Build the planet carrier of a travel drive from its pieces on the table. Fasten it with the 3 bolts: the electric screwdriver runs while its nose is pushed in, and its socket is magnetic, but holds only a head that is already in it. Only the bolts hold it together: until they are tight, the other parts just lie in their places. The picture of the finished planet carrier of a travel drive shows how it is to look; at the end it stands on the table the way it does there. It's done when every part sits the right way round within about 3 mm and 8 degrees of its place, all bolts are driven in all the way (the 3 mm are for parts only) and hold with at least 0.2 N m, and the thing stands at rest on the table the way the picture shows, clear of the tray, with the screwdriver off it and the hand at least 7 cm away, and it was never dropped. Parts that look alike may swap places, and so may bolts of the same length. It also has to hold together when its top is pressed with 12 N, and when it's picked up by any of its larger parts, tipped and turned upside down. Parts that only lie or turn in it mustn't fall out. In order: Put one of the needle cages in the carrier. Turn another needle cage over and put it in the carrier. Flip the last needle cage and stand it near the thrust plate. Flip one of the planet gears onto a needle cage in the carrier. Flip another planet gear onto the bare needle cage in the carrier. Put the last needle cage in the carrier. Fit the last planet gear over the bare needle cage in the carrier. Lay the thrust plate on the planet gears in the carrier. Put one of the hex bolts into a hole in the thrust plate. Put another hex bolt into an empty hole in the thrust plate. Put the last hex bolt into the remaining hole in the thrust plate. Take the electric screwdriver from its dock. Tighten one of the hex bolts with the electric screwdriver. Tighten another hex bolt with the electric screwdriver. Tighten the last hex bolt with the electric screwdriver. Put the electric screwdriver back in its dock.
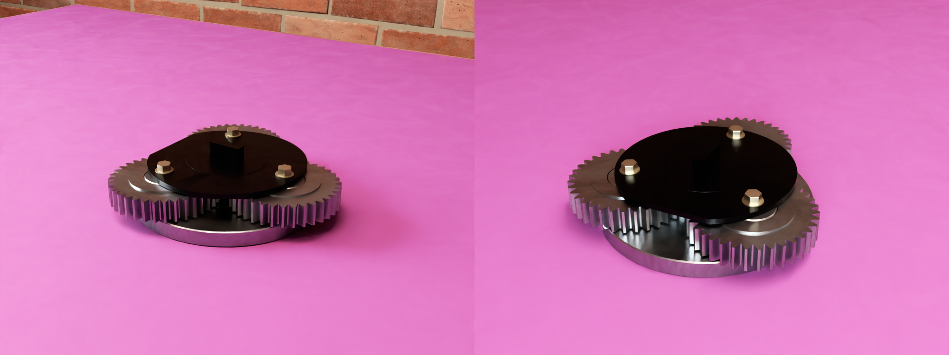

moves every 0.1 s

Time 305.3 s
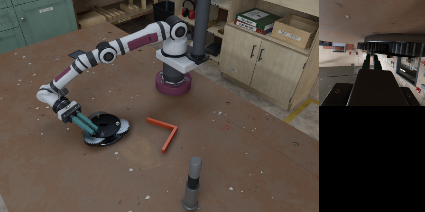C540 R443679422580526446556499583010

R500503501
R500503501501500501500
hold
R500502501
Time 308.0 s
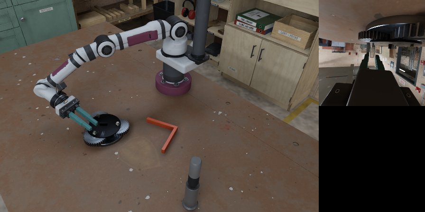C540 R442672422580528447556499583020

hold
hold
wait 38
R501499500499500500532
R504497497498499503500
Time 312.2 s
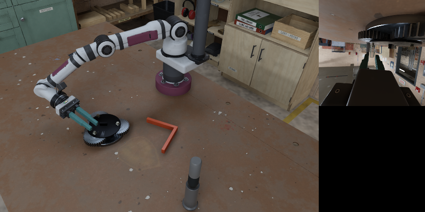C540 R442672422580527447556500583020

R508493494495498506500
R516488489490496512500
R523484485486495517500
R530479479483492522500
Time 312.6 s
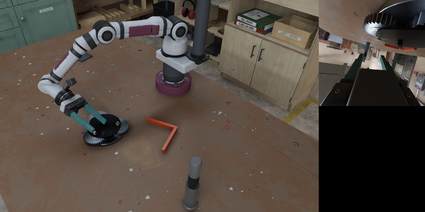C540 R450667416577534446549523584052

R535475474481490525500
R537474472480488527500
R536475473480487527500
R534476473480486527500
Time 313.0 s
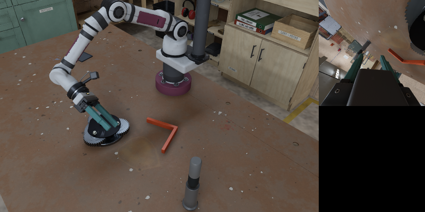C540 R465656405570548447519559578052

R534478472480485527500
R536480472481483528500
R537481472482482528500
R537480470482482527500
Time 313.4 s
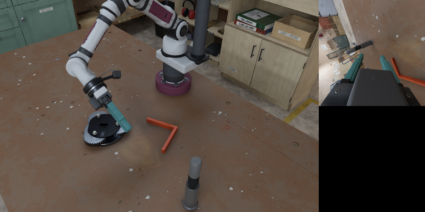C540 R477649394562559448480576562052

R536480469483481527500
R536481469484480528500
R537482470485479528500
R537483470485477528500
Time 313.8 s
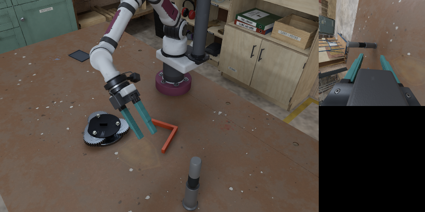C540 R492641381551570450437570534052

R537484470486476527500
R538485470488476527500
R540486471489475528500
R540487471490474528500
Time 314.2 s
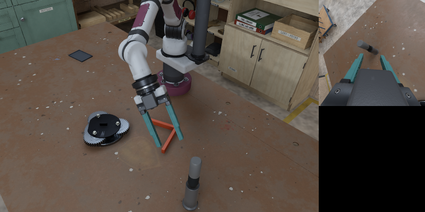C540 R508635369538580453409541496052

R539489472491474526500
R534492475492477523500
R528496479494481519500
R520502485496487513500
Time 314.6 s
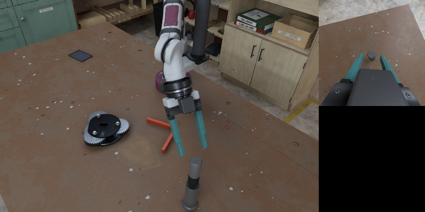C540 R524632358524586456408505460052

R512505490497492508500
R505505494
R501504497
hold
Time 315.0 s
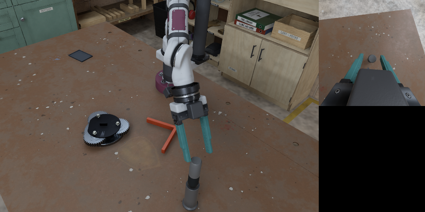C540 R526634356522587455410500456052

R499501500
hold
hold
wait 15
R500501500
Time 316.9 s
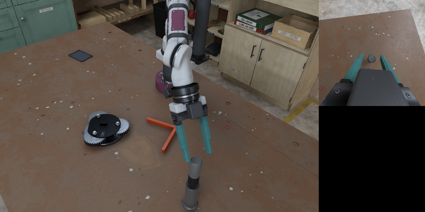C540 R526634356522587455410500456052

R500504499
R500508498
R500513497
R500517498
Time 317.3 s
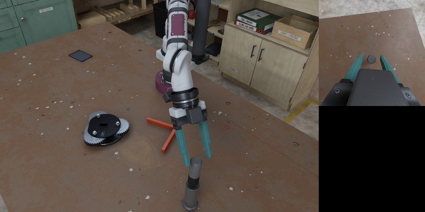C540 R526637356522587455410500456052

R501522498
R501523498
R501522499
R500519499
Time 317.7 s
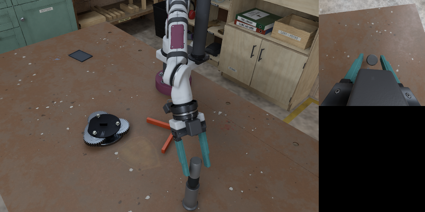C540 R526647355522587455410500456052

R499516500
R498512501
R499507501
R500504500
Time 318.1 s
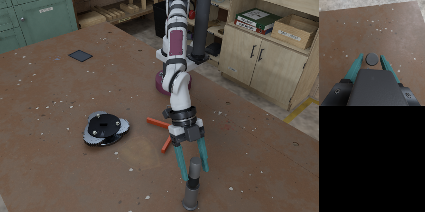C540 R526651355522587455410500456052

hold
hold
R500499500500500500460
R500499500500500500460
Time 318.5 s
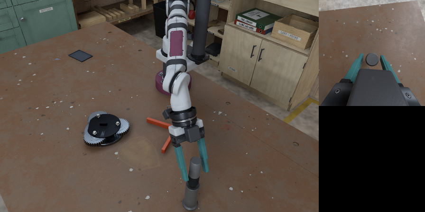C540 R526651355522587455410500456046

R500500500500500500460
R500500500500500500461
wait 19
R500498500
R500493501
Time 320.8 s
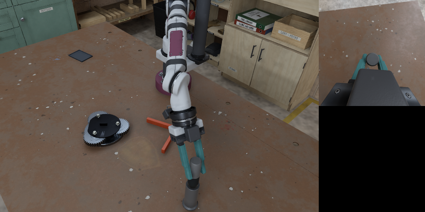C540 R526651355522587455410500456031

R500485501
R500476501
R500467500
R501460499
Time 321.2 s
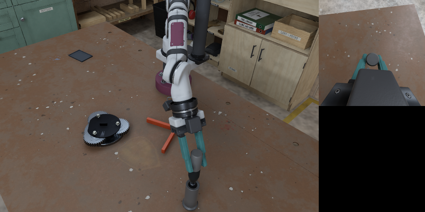C540 R526642355522587455410500456031

R501456500
R498455502501502499500
R491462504503506499500
R482474507507513498500
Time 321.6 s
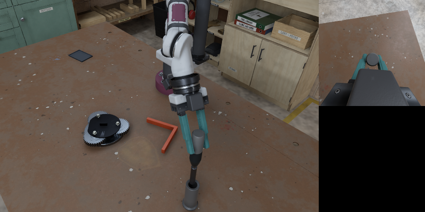C540 R524625356521587456409502459031

R469486512511523496500
R459497517514532495500
R452507522516537496500
R449512526516539498500
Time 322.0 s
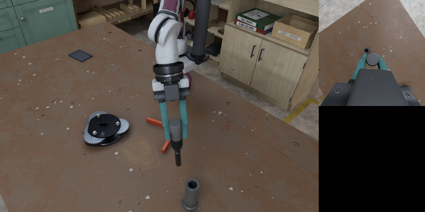C540 R509623363511594467401511500031

R449512531515539499500
R452510535513539500500
R455509538511539502500
R458508540510539504500
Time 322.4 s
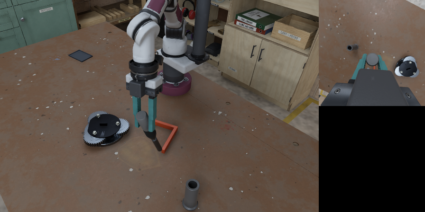C540 R489627376497598482416508553031

R462508543509539505500
R465507545508539506500
R467507546507539508500
R469505548505539509500
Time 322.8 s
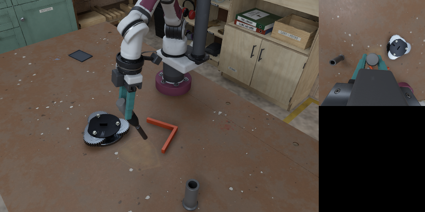C540 R475630394483599497456495590031

R471503553504539511500
R474501557503539513500
R479501558501540515500
R484502556500539516500
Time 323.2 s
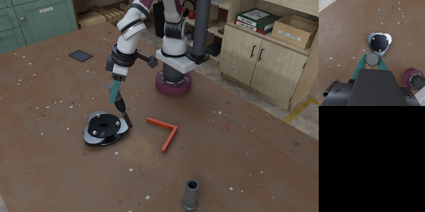C540 R464631417468594513511490599031

R488504551499536515500
R491506542499530513500
R494507529499521510500
R497506517500512506500
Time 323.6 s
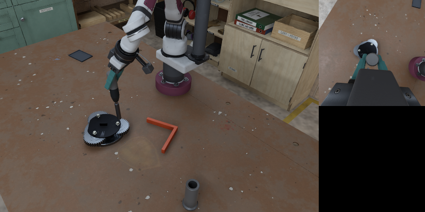C540 R460633434459588526552499586031

R499505507500505503500
R499503502500502501500
hold
R500500500
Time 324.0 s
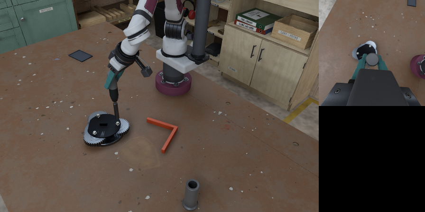C540 R460635436458587528556500583031

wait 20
R500500500
R500502500
R500505500
R500507500
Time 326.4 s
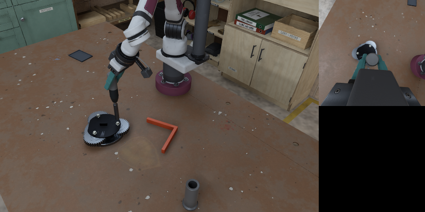C540 R460636436458587528556500583031

R500508500
R500508501
R500507500
R500505500
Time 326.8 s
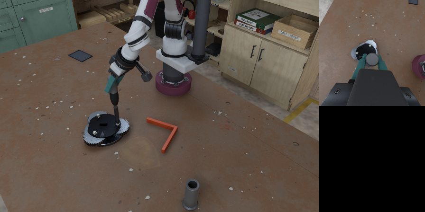C540 R460640436458587528556500583031

R500504500
R500503500
R500503499
R501504500
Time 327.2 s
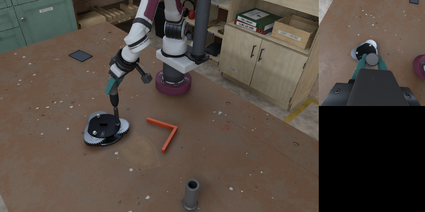C540 R460641436458586528556500583031

R500504500
hold
hold
hold
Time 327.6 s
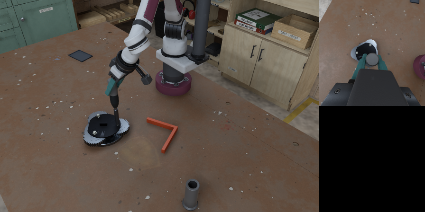C540 R460642436458587528556500583031

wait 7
R500501500
hold
R500502500
R500503500
hold
R500503500
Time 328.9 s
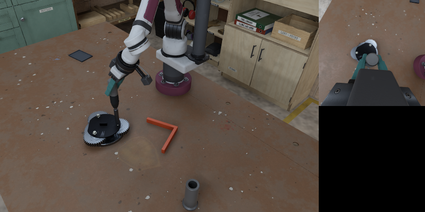C540 R460642436458586528556500583031

hold
R499503500
R500503500
R500504500
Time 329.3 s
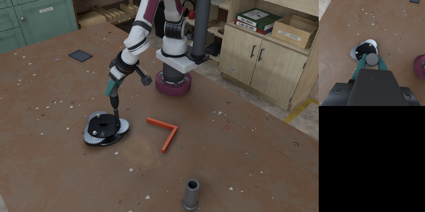C540 R460642436458586528556500583031

hold
R500504500
R500504501
R500504501
